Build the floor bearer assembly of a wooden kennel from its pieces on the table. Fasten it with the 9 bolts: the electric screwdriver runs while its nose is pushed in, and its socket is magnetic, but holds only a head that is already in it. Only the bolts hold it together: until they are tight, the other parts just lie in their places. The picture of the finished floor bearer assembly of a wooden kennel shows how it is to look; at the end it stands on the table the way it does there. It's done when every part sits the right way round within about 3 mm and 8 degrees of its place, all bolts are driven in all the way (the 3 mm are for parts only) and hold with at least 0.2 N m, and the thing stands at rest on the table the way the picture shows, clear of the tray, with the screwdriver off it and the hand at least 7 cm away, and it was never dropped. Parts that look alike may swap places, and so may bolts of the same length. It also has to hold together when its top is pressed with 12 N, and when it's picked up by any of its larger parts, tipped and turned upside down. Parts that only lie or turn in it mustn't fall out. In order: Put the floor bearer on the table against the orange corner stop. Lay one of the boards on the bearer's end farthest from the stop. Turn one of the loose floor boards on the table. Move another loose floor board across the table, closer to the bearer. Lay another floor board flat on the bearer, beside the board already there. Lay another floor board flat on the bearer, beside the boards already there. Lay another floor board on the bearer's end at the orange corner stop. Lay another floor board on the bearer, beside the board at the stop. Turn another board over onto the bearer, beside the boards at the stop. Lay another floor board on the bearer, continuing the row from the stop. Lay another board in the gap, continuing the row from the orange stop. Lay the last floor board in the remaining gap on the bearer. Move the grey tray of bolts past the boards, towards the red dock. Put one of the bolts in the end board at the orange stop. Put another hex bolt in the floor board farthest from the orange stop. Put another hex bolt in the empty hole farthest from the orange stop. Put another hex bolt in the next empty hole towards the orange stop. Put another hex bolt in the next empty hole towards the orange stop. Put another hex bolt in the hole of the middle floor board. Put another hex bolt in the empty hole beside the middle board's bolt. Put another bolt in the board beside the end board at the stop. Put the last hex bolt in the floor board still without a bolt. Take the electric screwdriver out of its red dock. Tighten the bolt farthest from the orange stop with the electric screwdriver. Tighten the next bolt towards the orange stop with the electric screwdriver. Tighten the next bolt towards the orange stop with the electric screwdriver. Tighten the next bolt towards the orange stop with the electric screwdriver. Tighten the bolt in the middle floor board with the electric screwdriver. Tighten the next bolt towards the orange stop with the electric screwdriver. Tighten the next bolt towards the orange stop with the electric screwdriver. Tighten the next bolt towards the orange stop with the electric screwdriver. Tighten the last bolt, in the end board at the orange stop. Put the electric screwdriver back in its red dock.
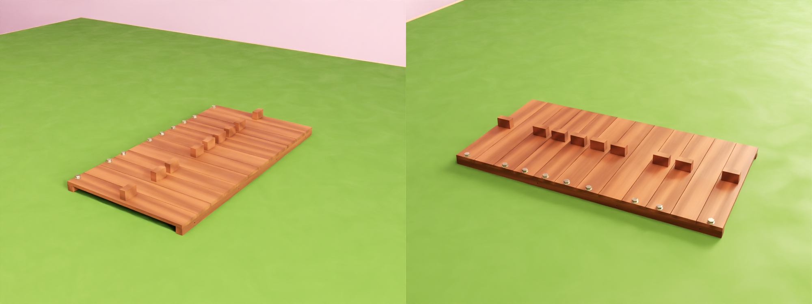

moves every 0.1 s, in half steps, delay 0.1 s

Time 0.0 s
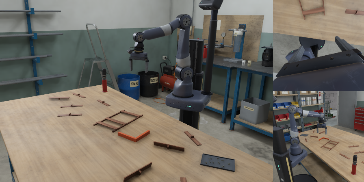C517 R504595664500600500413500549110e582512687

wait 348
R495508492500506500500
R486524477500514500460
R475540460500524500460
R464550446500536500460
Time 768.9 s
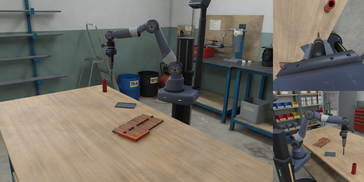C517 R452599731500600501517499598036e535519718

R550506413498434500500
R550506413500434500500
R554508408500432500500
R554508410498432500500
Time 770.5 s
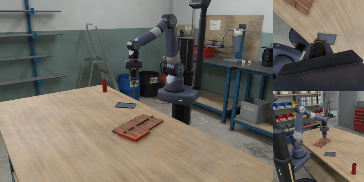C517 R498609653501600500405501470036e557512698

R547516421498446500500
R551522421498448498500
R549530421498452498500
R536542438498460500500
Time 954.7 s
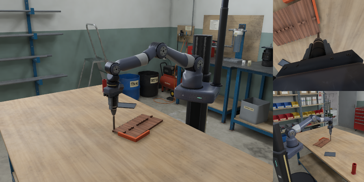C517 R467629574500600500440499420036e533553624

hold
hold
hold
R500506502
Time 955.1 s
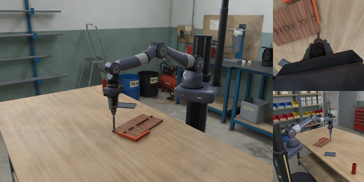C517 R467629574500600500440499420036e533553624

R500508502
hold
hold
hold
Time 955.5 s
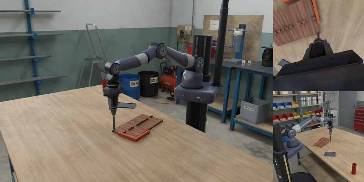C517 R467629574500600500440500420036e533553624

R502506504
hold
R500506502
hold
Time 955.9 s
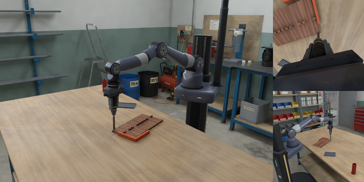C517 R467629574499600500440499420036e534553624

R500508502
hold
hold
hold
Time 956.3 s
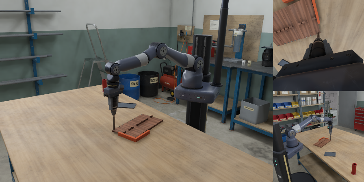C517 R467630574499600500440500420036e534553624

hold
R500506502
hold
hold
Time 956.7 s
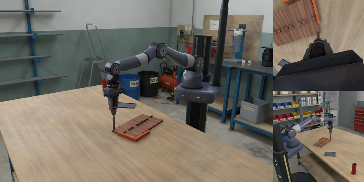C517 R467630574500600500440500420036e533553624

hold
hold
hold
hold
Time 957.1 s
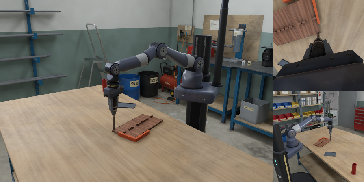C517 R467630574500600500441500420036e533553624

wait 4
R500502502
R502498502
R502494504498500502500
R505494508494500504500
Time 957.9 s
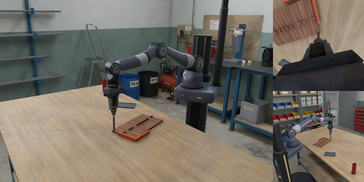C517 R467629574499600500441499420036e534552624

R507496514490500507500
R511496517485500511500
R516498523481500515500
R518498525479500517500
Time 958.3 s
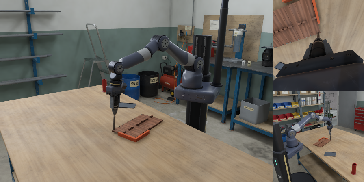C517 R470629577491599489441486420036e538537630

R518500525479500515500
R518500523481500515500
R517502521483500513500
R515504521483500513500
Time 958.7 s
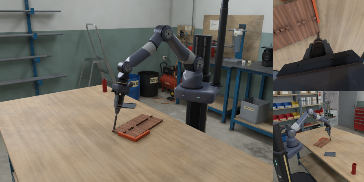C517 R474631582480595474444468424036e543526636

R511502517487500509500
R509498511492500507500
hold
R502494504
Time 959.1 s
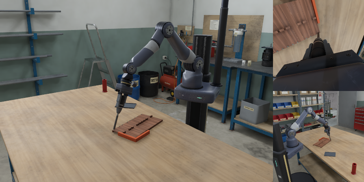C517 R475631585475591468446459427036e544523639

R500490500502500498500
R498488496504500496500
R495484484511500491500
R490480475519500485500
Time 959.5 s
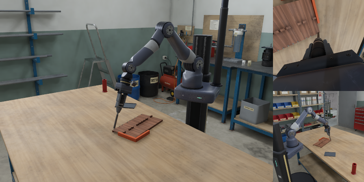C517 R475629583479594472444465425036e544524637

R486480471523500482500
R482484471523500482500
R482486469521500485500
R484488473517500487500
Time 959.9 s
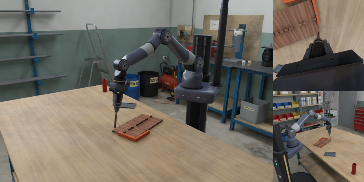C517 R471626576492599489441486420036e539536629

R488490477515500489500
R493492482511500491500
R497494488508500495500
R500496494504500498500
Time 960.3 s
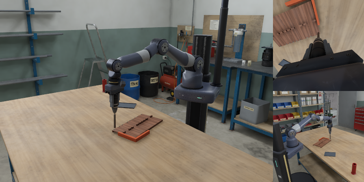C517 R469625572499600499441498420036e535549624

R502496498502500498500
hold
hold
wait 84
B498496500
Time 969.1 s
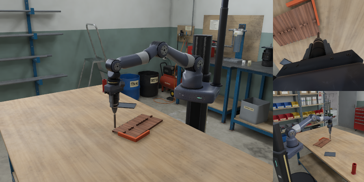C517 R469625572500600500441500420036e535551623

B493486500
B486473500
B480461500
B477454499
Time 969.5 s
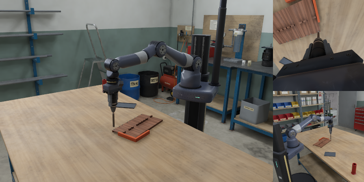C517 R464625579500600500441500420036e528551633

B474449499
B474448499
B475450500
R500498500 B478456500
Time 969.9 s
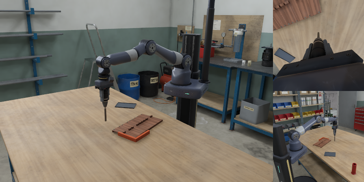C517 R448625600500600499440499420036e513551654

B482464500
B487475499
B493488499
hold
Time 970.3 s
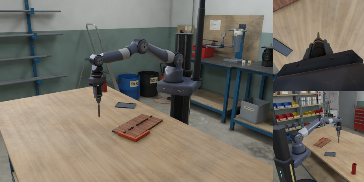C517 R439625613500600499440500420036e505552664

hold
hold
hold
hold
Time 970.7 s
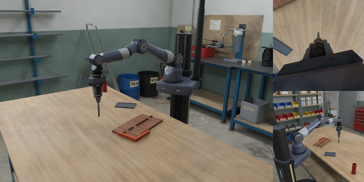C517 R439625613500600500440500420036e505551664

hold
hold
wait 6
R502486502
R502466504
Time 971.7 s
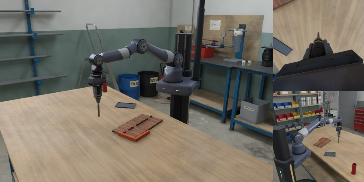C517 R439624613500600500440500420036e506551665

R501450516500506500500
R499442540500518500500
R498446564500526500500
R495456580500530500500
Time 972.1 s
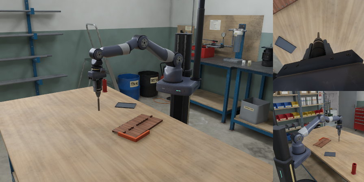C517 R439614621500600500431499427036e507541670

R494468591500534500500
R492478595500536500500
R493480601500538500500
R495482603500540500500
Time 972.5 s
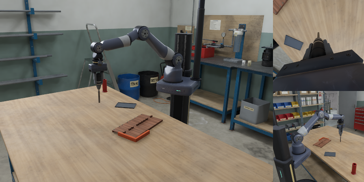C517 R437609641500600499414499449036e509528681

R495482603502540500500
R493482601502540500500
R490480599500542500500
R492480597500542500500
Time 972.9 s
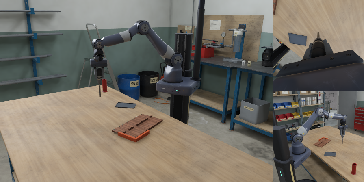C517 R435605663499600500403499478036e511521693

R494480599500544500500
R496480598500546500500
R499480600500546500500
R497484600502544498500
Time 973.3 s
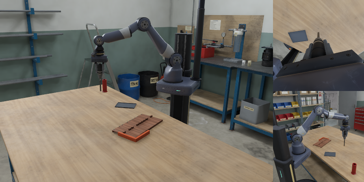C517 R434602685500600500401500512036e512516703

R495484601502544500500
R495486601500546500500
R497486600500546500500
R493488601500544500500
